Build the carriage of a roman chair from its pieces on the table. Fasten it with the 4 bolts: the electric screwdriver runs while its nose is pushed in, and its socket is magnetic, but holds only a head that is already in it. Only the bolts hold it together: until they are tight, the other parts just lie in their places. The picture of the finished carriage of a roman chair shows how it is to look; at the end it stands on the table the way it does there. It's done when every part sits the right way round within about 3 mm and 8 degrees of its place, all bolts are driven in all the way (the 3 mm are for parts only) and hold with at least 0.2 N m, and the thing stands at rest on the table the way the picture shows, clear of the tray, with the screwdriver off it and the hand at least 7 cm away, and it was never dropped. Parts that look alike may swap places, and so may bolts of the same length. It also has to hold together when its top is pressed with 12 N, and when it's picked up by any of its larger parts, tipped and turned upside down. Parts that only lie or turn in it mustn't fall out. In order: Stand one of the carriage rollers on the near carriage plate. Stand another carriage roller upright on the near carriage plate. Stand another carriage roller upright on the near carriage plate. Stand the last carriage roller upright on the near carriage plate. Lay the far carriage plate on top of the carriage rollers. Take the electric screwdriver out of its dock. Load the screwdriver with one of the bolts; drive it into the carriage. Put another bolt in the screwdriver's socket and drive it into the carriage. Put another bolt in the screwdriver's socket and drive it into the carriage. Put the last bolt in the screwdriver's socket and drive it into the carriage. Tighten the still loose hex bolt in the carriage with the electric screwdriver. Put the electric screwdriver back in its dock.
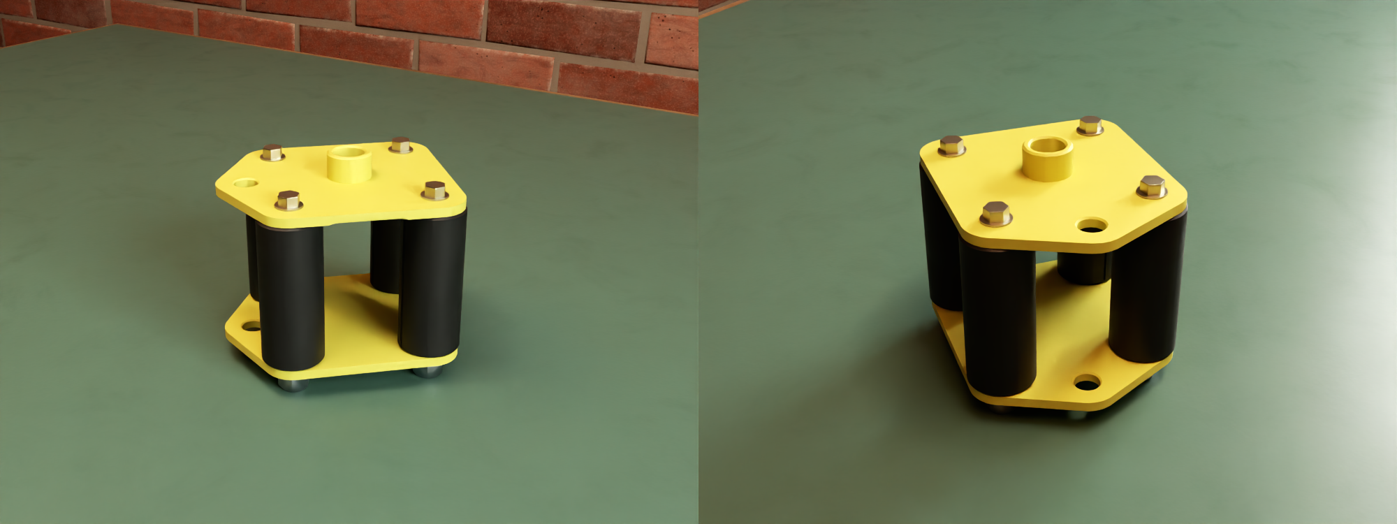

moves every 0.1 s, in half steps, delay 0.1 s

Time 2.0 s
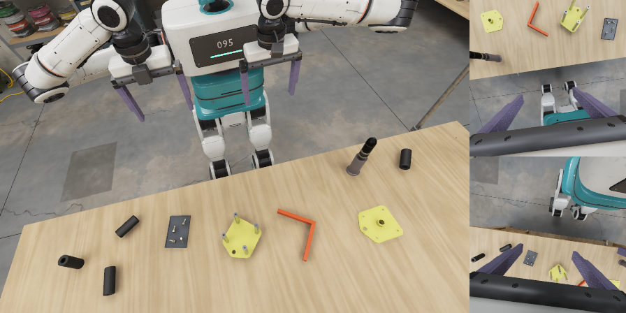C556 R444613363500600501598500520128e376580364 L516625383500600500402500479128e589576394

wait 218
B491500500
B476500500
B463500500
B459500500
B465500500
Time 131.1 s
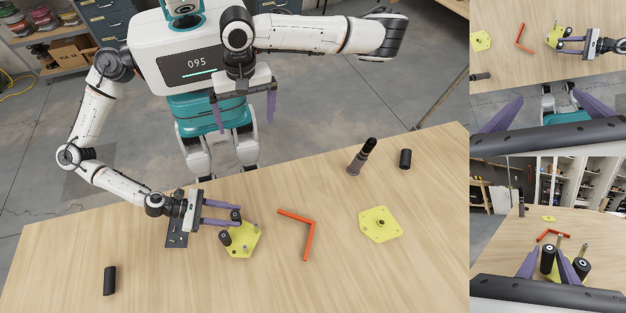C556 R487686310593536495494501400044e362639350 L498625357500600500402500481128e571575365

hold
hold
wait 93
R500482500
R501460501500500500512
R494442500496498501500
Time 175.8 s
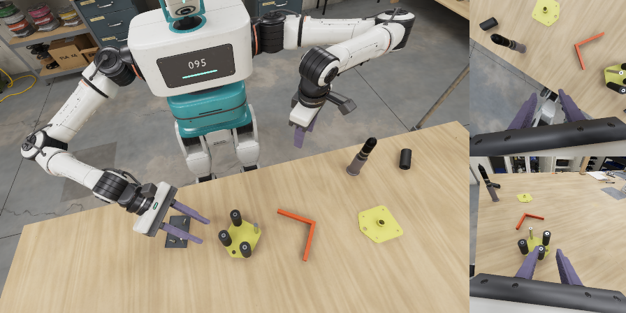C556 R459660294568570478469501405044e349618348 L545647357505599511448512416056e596592400

R422474522 L592540503502456490500
R432476521 L593536502503454489500
R430476520 L592532500503454489500
R425474520 L590528502502454487500
R419470522 L593522502502454484500
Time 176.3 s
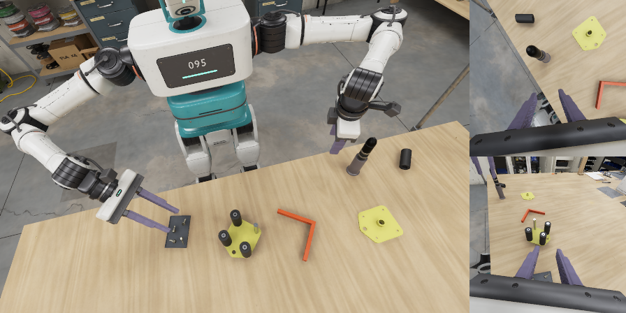C556 R438653300568570478469501405044e336608364 L571656358508598517490518402056e599596413

R419470522 L596518502503454486500
R432476518 L599516502502454487500
R450482515 L599514502500454486500
R473490509 L600510501500454483500
L600510501500454483500
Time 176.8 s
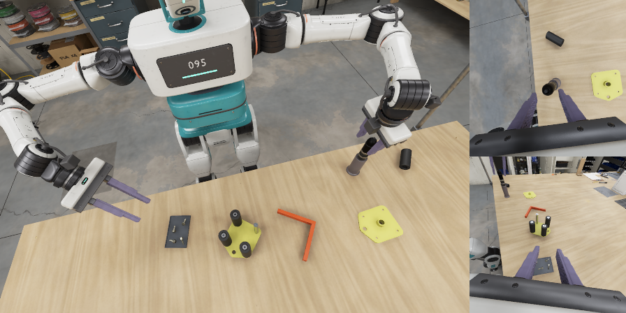C556 R423647305568570478469501405044e329598378 L598661358511597524536518408056e600597417

L599516499500454483500e499496490
Re500504497 L598524501499454482500
L593536499499458482500e498502477
Re500506500 L588546499500460483500
L581554497499464484500e495508466
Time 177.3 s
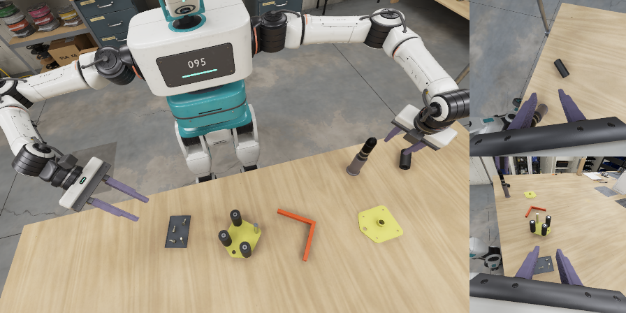C556 R423647305568570478469501405044e329598378 L624669359514594530573511432056e599598411

Re500506500 L572566497499468484500
L564570494497472486500
L552576494499476487500e490524455
Re500500500 L541564494497482489500
L531544492497488491500e489520469
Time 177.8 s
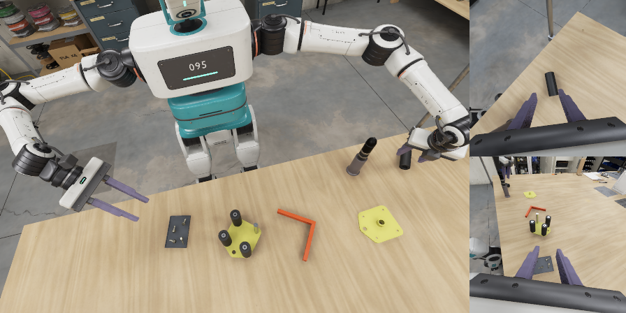C556 R423647305568570479469501405044e329600378 L641687359516593534588502453056e596604399

Re500490500 L516526496
Le497510497
L502498496499500499500
L500502500
hold
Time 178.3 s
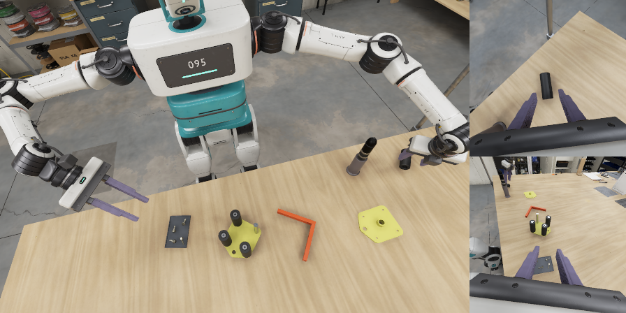C556 R423647305568570479469501405044e329598378 L643691358517593534590500456056e595606397

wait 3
L500500500
hold
hold
L501512504
L503528511
L503538514
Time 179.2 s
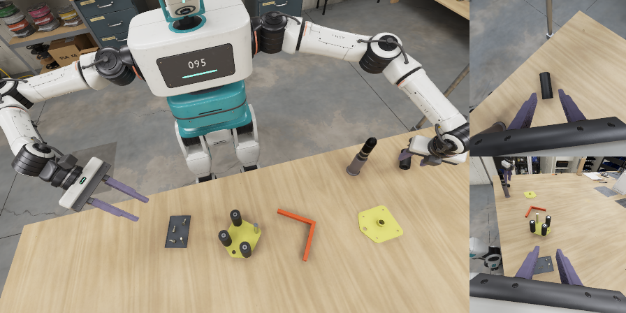C556 R423647305568570479469501405044e329598378 L643692358517593534590500456056e595606397

L503538514
L504536510
L504532510
L503520506
L501508501
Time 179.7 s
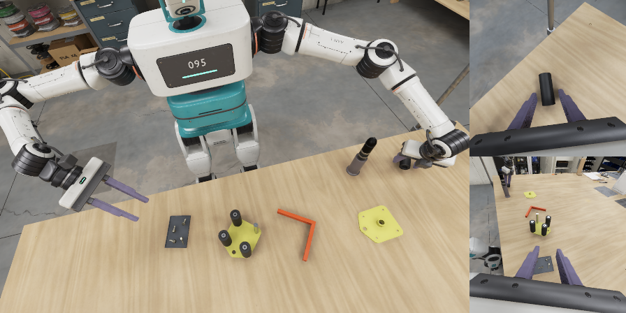C556 R423647305568570479469501405044e329598378 L644702362517592534590500456056e594611397

hold
L500500500500500500460
L500500500500500500460
L500500500500500500460
hold
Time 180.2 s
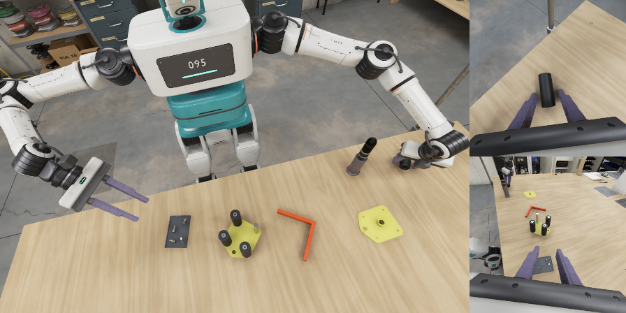C556 R423647305568570479469501405044e329598378 L644703362517593534590500456040e594611397

L500500500500500500460
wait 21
L500498500
L499482501
L497462500
L493440498499500501500
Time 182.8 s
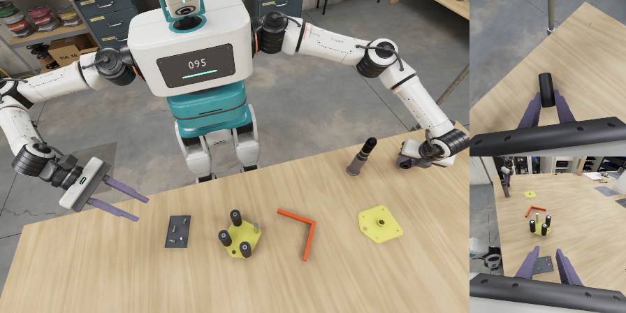C556 R423647305568570479469501405044e329598378 L644699362517593534590499456032e595609399

L487424495498500504500
L482414493497502506500
L475408488497502506500
L471406487498502507500
L468406487497502508500
